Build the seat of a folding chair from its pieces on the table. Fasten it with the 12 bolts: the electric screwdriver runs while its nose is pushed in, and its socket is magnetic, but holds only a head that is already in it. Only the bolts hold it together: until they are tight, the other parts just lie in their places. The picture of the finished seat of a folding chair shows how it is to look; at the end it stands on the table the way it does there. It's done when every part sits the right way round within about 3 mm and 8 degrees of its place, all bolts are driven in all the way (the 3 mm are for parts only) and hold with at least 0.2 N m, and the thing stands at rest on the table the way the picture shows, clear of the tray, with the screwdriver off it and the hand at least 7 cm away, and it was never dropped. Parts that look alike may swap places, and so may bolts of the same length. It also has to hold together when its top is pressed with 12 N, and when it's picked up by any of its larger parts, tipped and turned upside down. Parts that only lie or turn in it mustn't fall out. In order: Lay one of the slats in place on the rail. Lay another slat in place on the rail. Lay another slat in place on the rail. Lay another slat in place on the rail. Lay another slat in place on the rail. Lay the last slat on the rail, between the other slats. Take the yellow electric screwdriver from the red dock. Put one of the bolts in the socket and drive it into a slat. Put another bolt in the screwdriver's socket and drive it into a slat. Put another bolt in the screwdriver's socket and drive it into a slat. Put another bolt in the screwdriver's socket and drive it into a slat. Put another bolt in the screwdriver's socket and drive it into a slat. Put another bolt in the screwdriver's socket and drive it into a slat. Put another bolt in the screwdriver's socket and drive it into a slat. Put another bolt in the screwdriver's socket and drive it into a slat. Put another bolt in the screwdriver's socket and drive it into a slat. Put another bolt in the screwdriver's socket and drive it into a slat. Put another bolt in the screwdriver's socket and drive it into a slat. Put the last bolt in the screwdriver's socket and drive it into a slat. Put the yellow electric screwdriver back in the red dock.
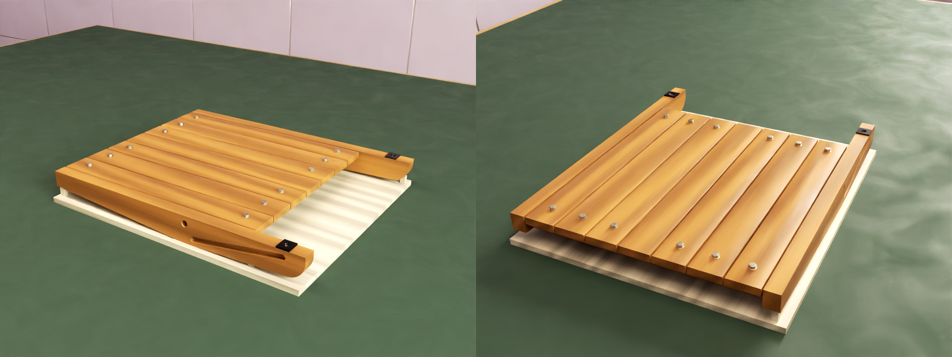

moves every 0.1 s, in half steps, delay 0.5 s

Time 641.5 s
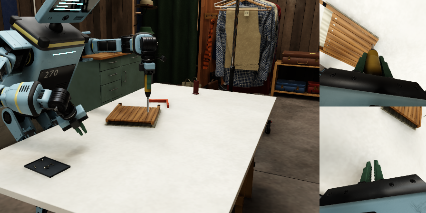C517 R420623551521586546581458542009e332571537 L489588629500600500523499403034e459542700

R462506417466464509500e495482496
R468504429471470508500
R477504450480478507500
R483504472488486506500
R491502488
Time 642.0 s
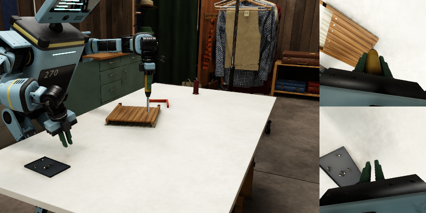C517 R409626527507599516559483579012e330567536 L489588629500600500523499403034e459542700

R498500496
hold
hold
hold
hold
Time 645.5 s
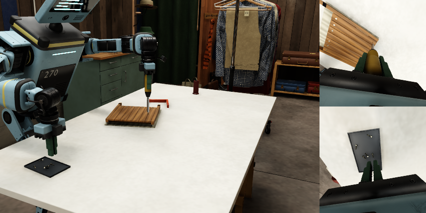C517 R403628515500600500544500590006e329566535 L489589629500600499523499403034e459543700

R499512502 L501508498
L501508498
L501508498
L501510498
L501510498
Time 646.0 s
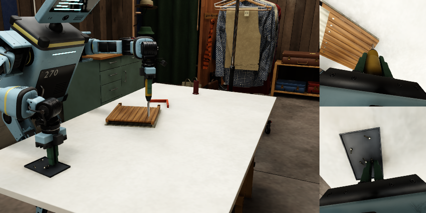C517 R404638516500600500546500589009e330569536 L489594629500600499523499403034e460546701

L503510500
L502510501
hold
hold
L500508500
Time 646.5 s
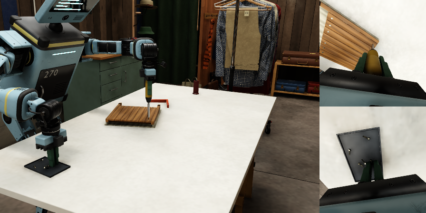C517 R403639516501600499546500589009e330569536 L490596629500600500523500403034e460546700

L498502499
hold
L500498497
L502498497
L501498498
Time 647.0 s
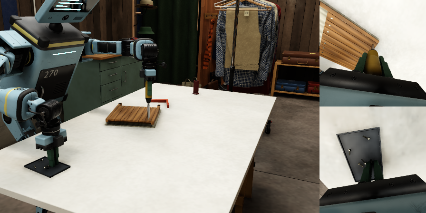C517 R403639516500600500546500589009e330569536 L489597629500600500523500403034e460547700

hold
hold
hold
hold
hold
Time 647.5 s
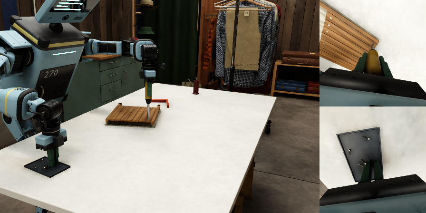C517 R403639516500600500546500589009e330569536 L489597629500600500523500403034e460547700

hold
hold
hold
hold
hold
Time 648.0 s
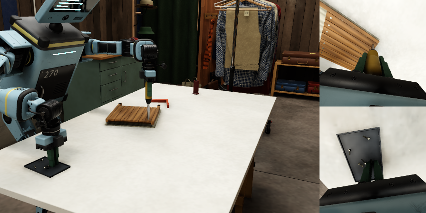C517 R403639516500600500546500589009e330569536 L489597629500600500523500403034e460547700

hold
R501504498500500500491
L501502498
L501506498
L501508498
R498504499 L498512499
L498512499
hold
L501510498
R498498499
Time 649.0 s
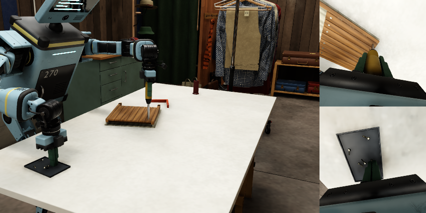C517 R404639516501600500546500589001e330569536 L489598629500600500523500403034e460547700

R500480500 L500510500
R502458504503502500500
R507448520507508498500 L500510500
R515454536514514495500
R523472550519522494500e501492498
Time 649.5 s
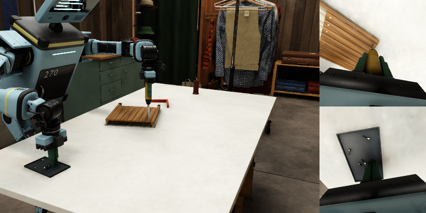C517 R403639516500600500546500589002e330569536 L489598629500600500523500403034e460548700

R529488559523526492500
R532496564526526492500
R529496564526526495500 L500510500
R529494564526528495500
R528492566528528496500
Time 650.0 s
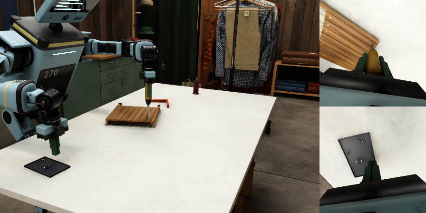C517 R406628523504600508555491583002e329566536 L489598629500600500523500403034e460548700

R530492567528526499500
R533490567528524499500e510508503
R531492566528524499500
R531490563530524500500 L501510498
R528492563530524503500 L501512498
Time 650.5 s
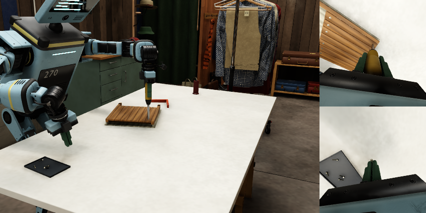C517 R414626541514594530573470562002e330569536 L489598629500600500523500403034e460548700

R526490562530522503500
R526490562530522503500
R526490562529522504500
R529490562531520506500
R530488560532518507500e514516508
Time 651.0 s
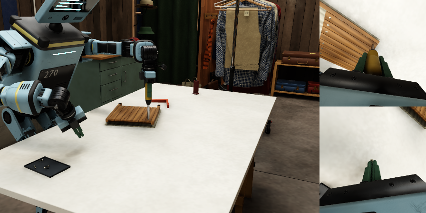C517 R422624559523584550584457533002e333573537 L489599629500600500523500403034e460548700

R530488560531518508500
R529488562531518508500
R529488562533518509500
R529488559533516509500 L500510500
R530488557533514509500
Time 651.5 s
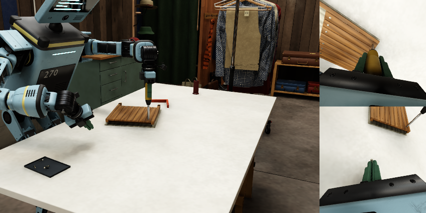C517 R429620576531568567590456503002e335578539 L489599629500600500523500403034e460548700

R531488558534514511500 L500512500
R529486562534512511500e520526517
R525488564534510511500
R525488564533510512500
R527490560533508512500 L498510499
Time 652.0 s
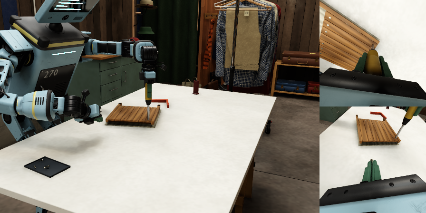C517 R437617592537549579592468477002e340584543 L489599629500600500523500403034e460548700

R526490552532506511500
R522492541527506510500
R516494529517504508500 L500510497
R508496519509502504500
R504500508 L501510498
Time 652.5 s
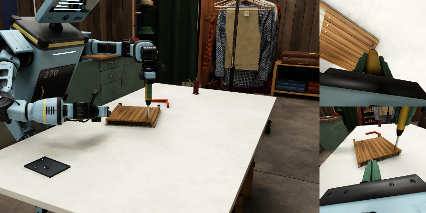C517 R445613611540524588591491461002e346593549 L489599629501600500523500403034e460548700

hold
hold
hold
R500500500
hold
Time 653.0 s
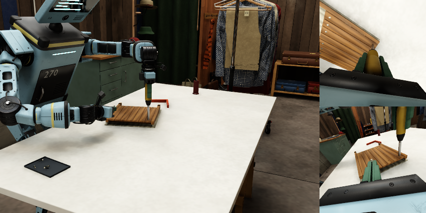C517 R448612617542516589591500458002e349597553 L489599629500600500523500403034e460548700

hold
hold
hold
hold
hold
hold
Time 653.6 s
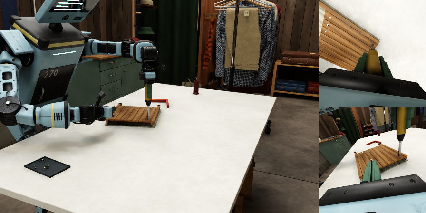C517 R448612617542516589591500458002e349597553 L489599629500600500523500403034e460548700

L500502500498498499500
L500496500498494499500e502492504
L501492498497490500500
L501488498497488500500
hold
L498488499498498499500
R500500500
hold
L502500501
hold
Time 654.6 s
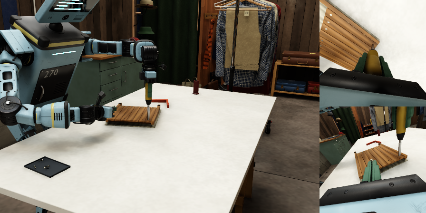C517 R448612617542516589591500458002e349597554 L489597629500600499530499405034e460547700

hold
hold
hold
hold
L498496499
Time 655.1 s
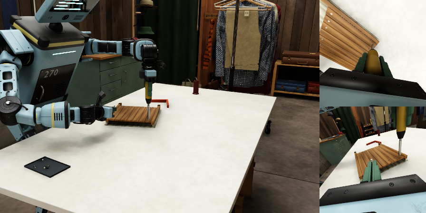C517 R448612617542516589591500458002e349597554 L489597629500600499530499405034e460547701

L500478500
L500460500
L488458496
L472468491502502501500
L450466483502504501500
L430458477500504500500e496474495
L419454475500504500500
L419454475500504500500
